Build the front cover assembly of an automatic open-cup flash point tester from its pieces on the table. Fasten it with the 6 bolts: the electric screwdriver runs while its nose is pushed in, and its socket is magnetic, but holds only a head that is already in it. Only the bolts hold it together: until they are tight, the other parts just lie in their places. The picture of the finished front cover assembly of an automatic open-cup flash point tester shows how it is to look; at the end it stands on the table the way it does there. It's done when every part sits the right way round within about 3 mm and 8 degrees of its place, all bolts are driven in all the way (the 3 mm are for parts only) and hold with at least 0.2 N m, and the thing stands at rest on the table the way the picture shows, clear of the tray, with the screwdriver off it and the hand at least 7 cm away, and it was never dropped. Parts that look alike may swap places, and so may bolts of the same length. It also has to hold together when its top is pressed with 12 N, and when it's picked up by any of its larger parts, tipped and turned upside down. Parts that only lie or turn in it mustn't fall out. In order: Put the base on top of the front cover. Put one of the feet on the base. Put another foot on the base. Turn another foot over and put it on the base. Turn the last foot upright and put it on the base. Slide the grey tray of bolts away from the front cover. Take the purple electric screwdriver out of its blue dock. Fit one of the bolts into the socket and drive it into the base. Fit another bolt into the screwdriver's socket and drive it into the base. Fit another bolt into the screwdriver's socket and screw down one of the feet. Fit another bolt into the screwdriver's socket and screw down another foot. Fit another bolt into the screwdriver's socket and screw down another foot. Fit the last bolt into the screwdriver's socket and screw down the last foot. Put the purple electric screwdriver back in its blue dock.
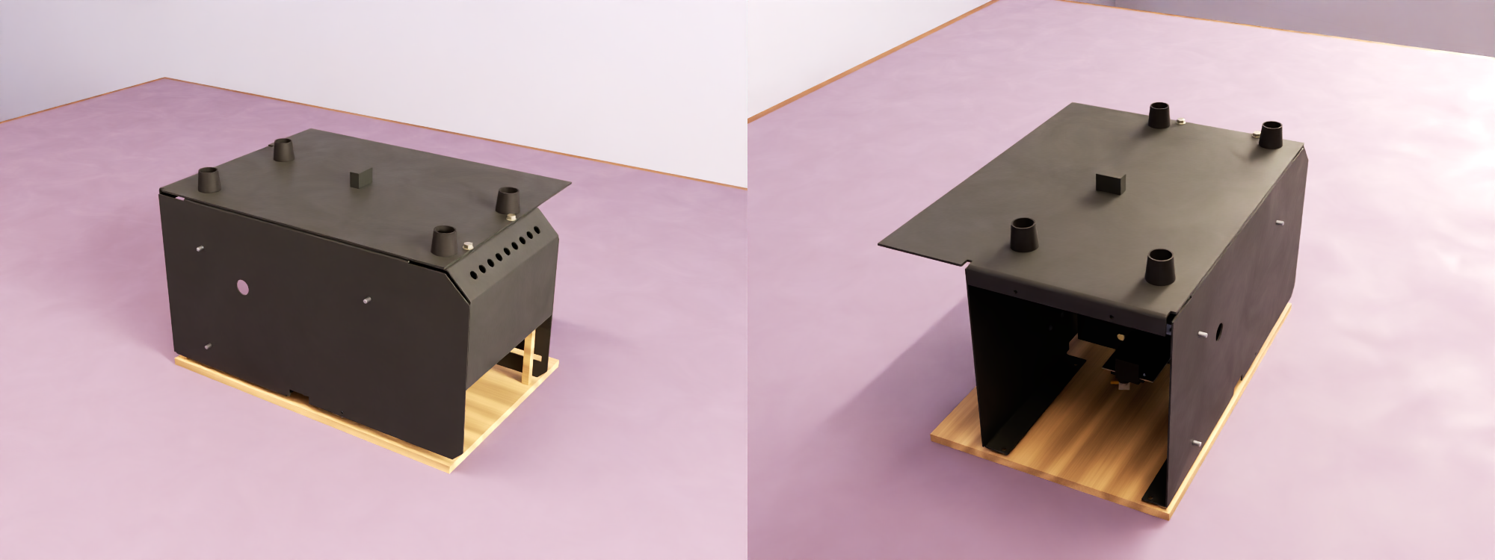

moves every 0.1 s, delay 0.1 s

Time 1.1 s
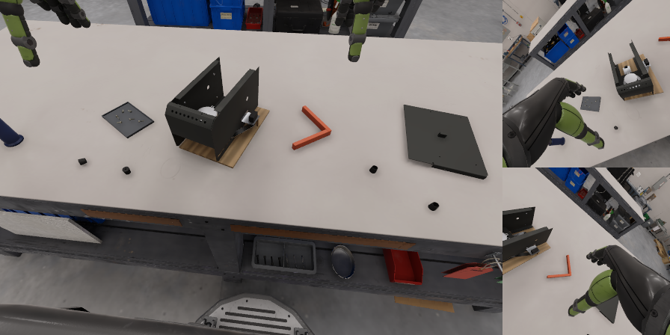C553 R537540346500600500511500599096t515488623i521606624m504606625r487607622l472604602e599514284 L429538338500600500489500401096t515512623i521394624m504394625r487393622l472396602e378510258 E506553

R501499499 L501499499
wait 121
Ri499500500m500496500
Ri497500500m500476497r500484501l500495502
Ri496500500m501449480r500456492l502471507
Ri495500500m502445456r502438465l506442491
Rm502465456r503451448l507441464
Rm501487472r503477457l505466455
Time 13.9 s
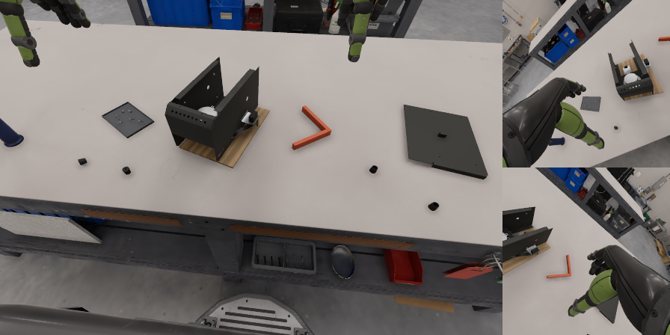C553 R537540346500600500511500599074t515488623i516605624m505549595r488551602l475559604e599514284 L429538338500600500489500401096t515512623i521394624m504394625r487393622l472396602e378510258 E506553

Rr501496479l501493467
Rm500499495l500501486
Rr500501495l501500495
Rl500499497
R501497499r500500498 L501496499
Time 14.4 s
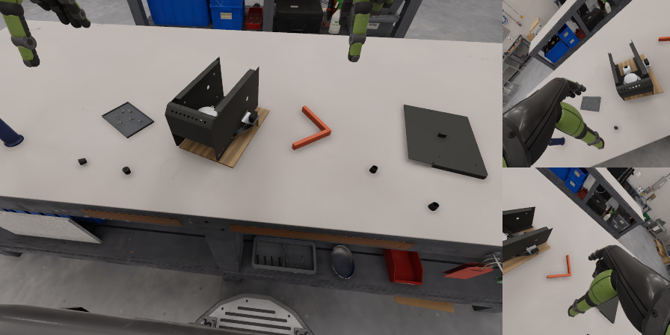C553 R537540346500600500511500599072t515488623i515605624m506544575r490540568l479539561e599514284 L429538338500600500489500401096t515512623i521394624m504394625r487393622l472396602e378510258 E506553

R501491499r500500499l500500499e500492500 L501490499e500492500
R501483498e501483500 L501483498e499484500
R501476498e501476500 L501477498e499477500
R501473499e500473500 L501473499e500473500
R501471499e500471500 L501470499e500470500
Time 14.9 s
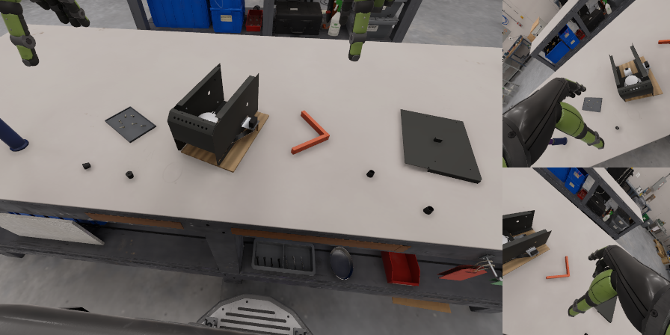C553 R537540346500600500511500599072t515488623i515605624m506544574r490540566l479539559e599514284 L429537338500600500489500401096t515512623i521394624m504394625r487393622l472396602e378510258 E506553

R501471499e501471501 L501470499e499470500
R501474498e502473502 L501473498e497473501
R501479498e503478503 L501479498e496478501
R501487499e503486503 L501487499e496485502
R501495499 L501495499
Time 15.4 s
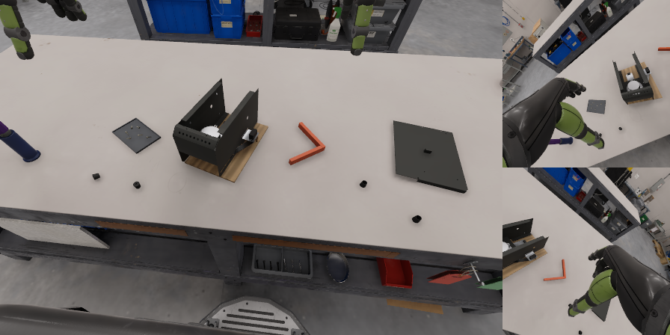C553 R537539346500600500511500599072t515488623i515605624m506544574r490540566l479539559e598512284 L429536338500600500489500401096t515512623i521394624m504394625r487393622l472396602e378508258 E506553

hold
hold
hold
L501497498
hold
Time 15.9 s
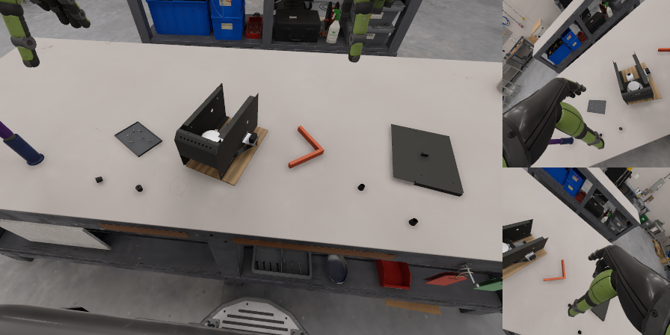C553 R537540346500600500511500599072t515488623i515605624m506544574r490540566l479539559e599514284 L429538338500600500489500401096t515512623i521394624m504394625r487393622l472396602e378510258 E506553

hold
hold
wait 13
R500499499500500501500
R498501499500500503500
R495503498499501506500
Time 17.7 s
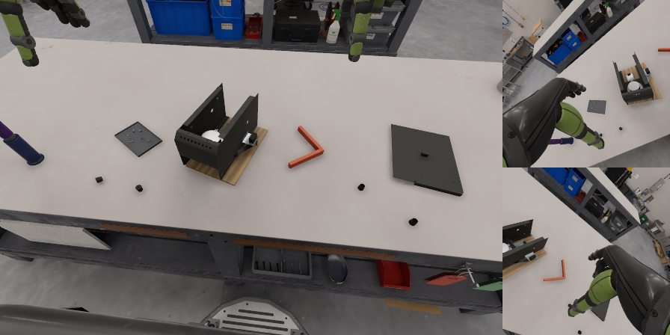C553 R536540346499600500511500599072t515488623i515605624m506544574r490540566l479539559e599514284 L429537338500600500489500401096t515512623i521394624m504394625r487393622l472396602e378510258 E506553

R492505498498502510500e502504501
R488507498496503514500
R484508497495504518500e504507501
R481507497493506521500
R478506496491507525500e506510501
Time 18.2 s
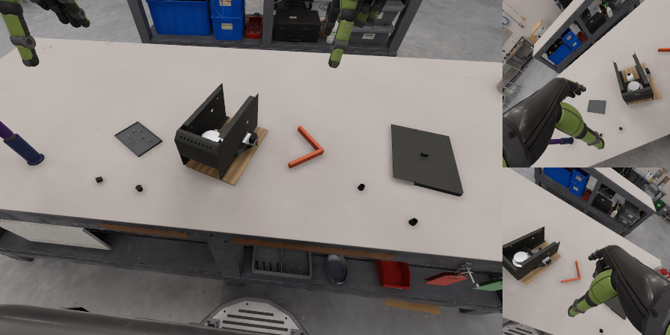C553 R528544345474596494515510598072t515488623i515605624m506544574r490540566l479539559e601518285 L429537338500600500489500401096t515512623i521394624m504394625r487393622l472396602e378510258 E506553

R476505496489509529500
R475502495487511532500e509514500
R475498496484513534500
R477493497480515537500e510517498
R480489499477517539500
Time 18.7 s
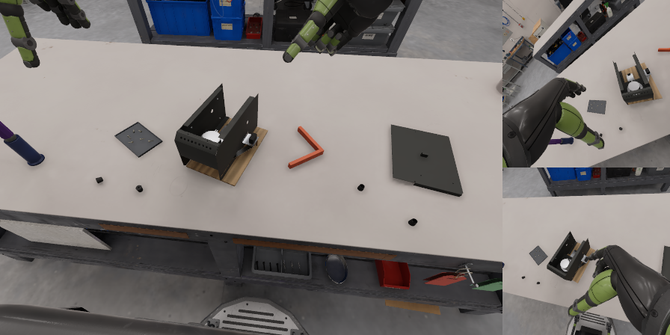C553 R512545343423562485519545587072t515488623i515605624m506544574r490540566l479539559e605527285 L429538338500600500489500401096t515512623i521394624m504394625r487393622l472396602e378510258 E506553

R485484503473519541500e511519497
R491480508469520543500
R500479514465522545500e511521495
R509480520461523546500
R520483526458523547500
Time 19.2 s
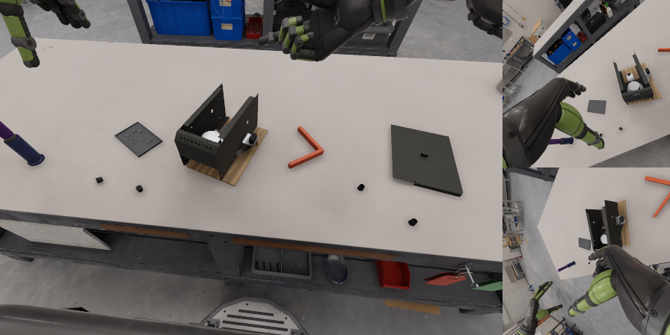C553 R506532349402481510487590542072t515488623i515605624m506544574r490540566l479539559e611537283 L429538338500600500489500401096t515512623i521394624m504394625r487393622l472396602e378510258 E506553

R530488530457522548500
R539497534455522550500
R549507537453523552500
R557519537453523552500
R564531535454524554500
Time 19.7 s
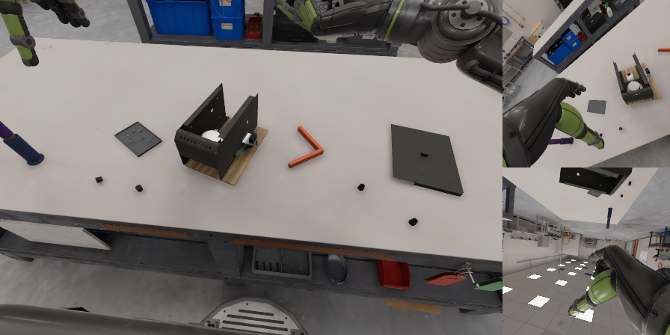C553 R528529371463451579416553494072t515488623i515605624m506544574r490540566l479539559e617549277 L429537338500600500489500401096t515512623i521394624m504394625r487393622l472396602e378510258 E506553

R572543532456527556500
R579555528458531557500e508520487
R586564522461535557500
R591567516466538552500
R593565511472539544500e501519494
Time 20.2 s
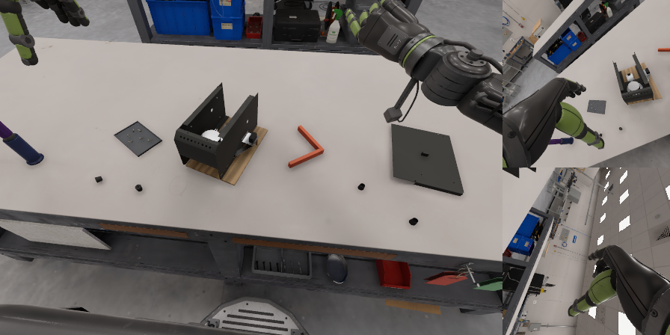C553 R569557386530520593413466535072t515488623i515605624m506544574r490540566l479539559e621557271 L429537338500600500489500401096t515512623i521394624m504394625r487393622l472396602e378510258 E506553

R588557507477536534500e497519499
R577548503481530526500e494518503
R565540499485524519500e493516505
R556538495486520516500e493514505
R547537492487516515500e493513505
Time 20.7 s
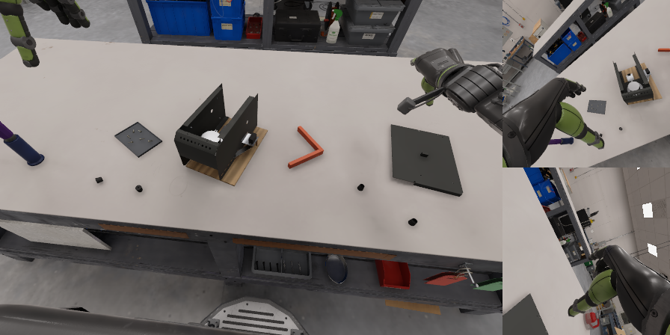C553 R615591387544577547481457588072t515488623i515605624m506544574r490540566l479539559e619567270 L429538338500600500489500401096t515512623i521394624m504394625r487393622l472396602e377510258 E506553

R540537489489514515500e493513504
R533537486490512515500
R527535484490511514500e494511502
R521533483491509513500
R516531483493508513500e495511501
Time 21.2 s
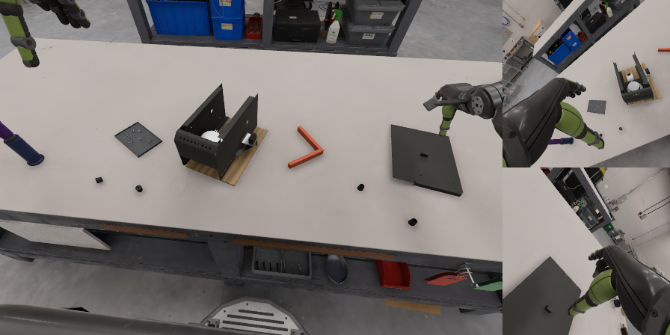C553 R636615379524596515518480596072t515488623i515605624m506544574r490540566l479539559e616575272 L429537338500600500489500401096t515512623i521394624m504394625r487393622l472396602e377510258 E506553

R513526484494507512500
R508524485494506510500
R506519488496505508500
R504515490497503507500
R503510492498502505500
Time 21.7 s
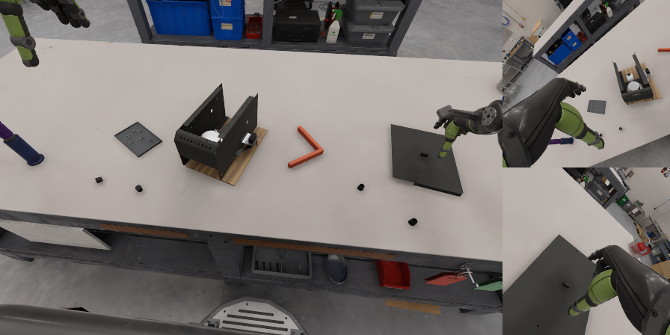C553 R641629371505600503531495595072t515488623i515605624m506544574r490540566l479539559e614578272 L429537338500600500489500401096t515512623i521394624m504394625r487393622l472396602e377510258 E506553

R501505495499502503500
R500501497
hold
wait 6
Rt500504501i500492501
Rt500512501i500483498
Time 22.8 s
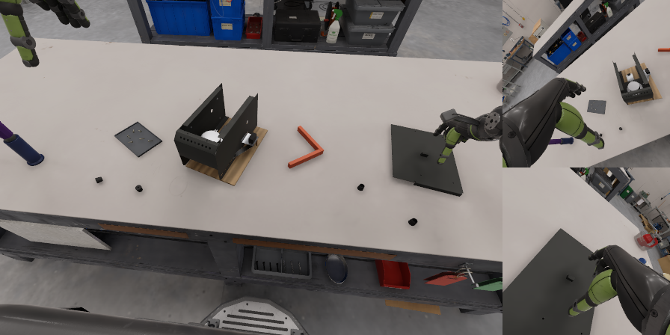C553 R641631369501600502533498594072t515488623i515605624m506544574r490540566l479539559e614578272 L429538338500600500489500401096t515512623i521394624m504394625r487393622l472396602e377510258 E506553

Rt500511501i500484497
Rt500512499i500485487
Rt500510494i501487485
Rt500512487i501489488
Rt500512484i501490494
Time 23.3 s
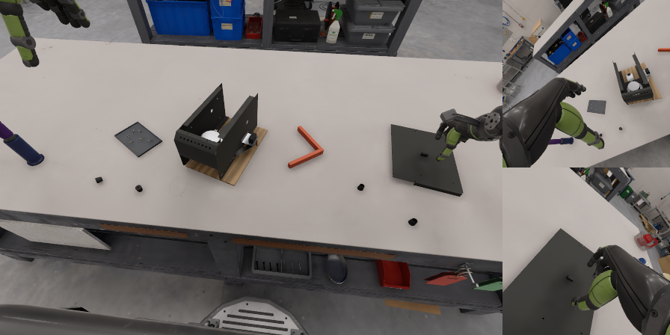C553 R641631369501600502533498594040t515506621i516578611m506544574r490540566l479539559e614578272 L429537338500600500489500401096t515512623i521394624m504394625r487393622l472396602e377510258 E506553

Rt501511488i501491499
Rt501512494i501495500
Rt501510498i500495500
Rt500504499i500497500
hold
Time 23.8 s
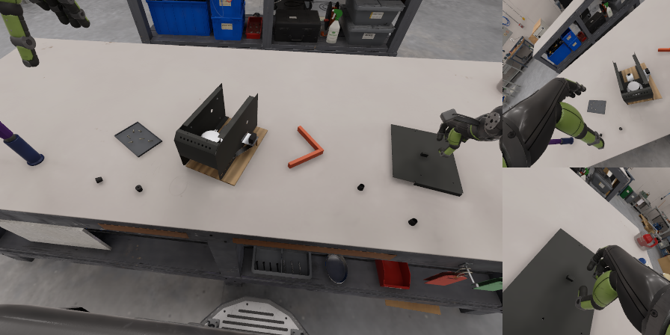C553 R641631369501600502533498594019t517522607i517569608m506544574r490540566l479539559e614578272 L429537338500600500489500401096t515512623i521394624m504394625r487393622l472396602e377510258 E506553

Rt500499500
Rt501503500
hold
Rt500501499i500498499
Rt500504498i501495498m500500497r500500498l500500498
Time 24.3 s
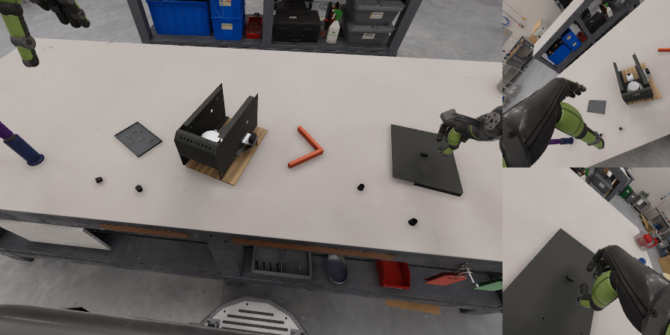C553 R641631369501600502533498594015t517526607i517567608m506544574r490540566l479539559e614578272 L429537338500600500489500401096t515512623i521394624m504394625r487393622l472396602e377510258 E506553

Rt500501500i500500499m500499500r500500501l500500501
Ri500501500m500500501r500500501l500500501
hold
Ri500501501
R500499499500499499500
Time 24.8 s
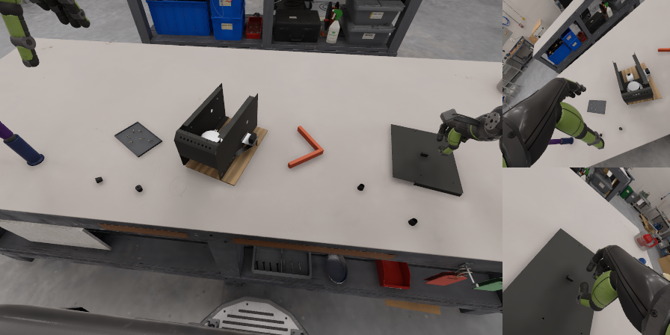C553 R641631369501600502533498594013t517527607i518566607m506544574r490540566l479539560e614578272 L429537338500600500489500401096t515512623i521394624m504394625r487393622l472396602e377510258 E506553

hold
R500498499500500500500
hold
hold
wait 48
R499504500
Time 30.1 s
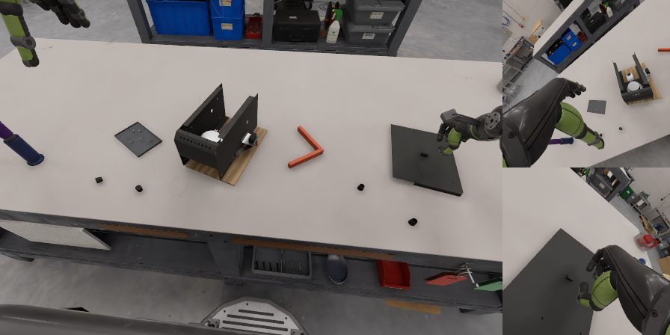C553 R642631369501600502533498594013t517527607i518567608m506544574r490540566l479539560e614578272 L429537338500600500489500401096t515512623i521394624m504394625r487393622l472396602e377510258 E506553

R497513502
R495520504
R495522504
R497521502
R499516500500500500500
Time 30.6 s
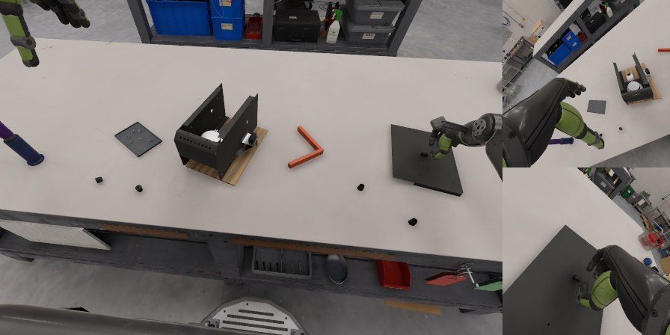C553 R640639371501600502533498595013t517527607i518567608m506544574r490540566l479539560e610581275 L429538338500600500489500401096t515512623i521394624m504394625r487393622l472396602e377510258 E506553

R499511499
R500507499
R499504499
hold
R500499499
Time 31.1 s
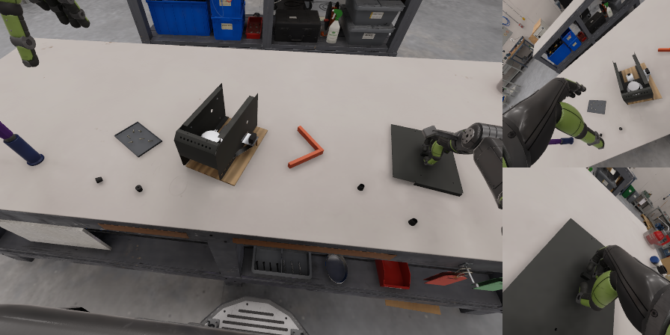C553 R640646371501600502532498595013t517527607i518567608m506544574r490540566l479539560e608583277 L429537338500600500489500401096t515512623i521394624m504394625r487393622l472396602e377510258 E506553

hold
Rt500505500i500495500
hold
Ri500495500
Ri501495500
Rt500501500i500495500
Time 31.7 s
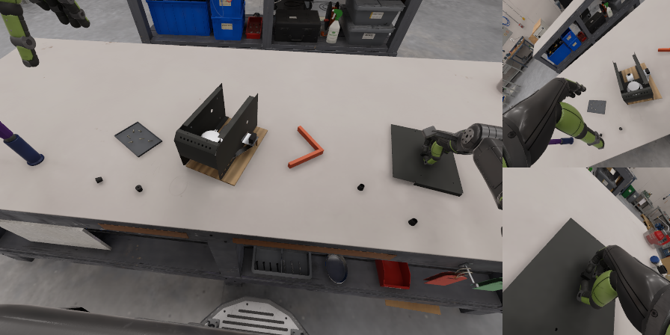C553 R640646371501600502533498595007t517531607i518562608m506544574r490540566l479539560e608583277 L429537338500600500489500401096t515512623i521394624m504394625r487393622l472396602e377510258 E506553

Rt500502500i500495500
Rt500503500i500495500
Rt500503500i501494500
Rt500503500i500499500
Rt500503500i500500499
